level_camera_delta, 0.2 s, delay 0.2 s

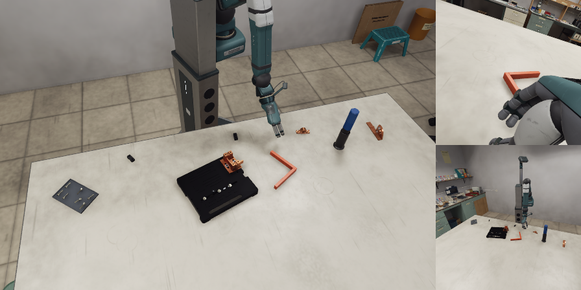R 274 991 924, 39 92 -1, -3 0 -100, 26, tips 15 26 125, 24 67 126, 7 67 125. Base. Camera 1047, 0 76 65, 100 0 0

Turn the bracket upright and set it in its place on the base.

R500500500500500500499i500500500m500500500 B552500500
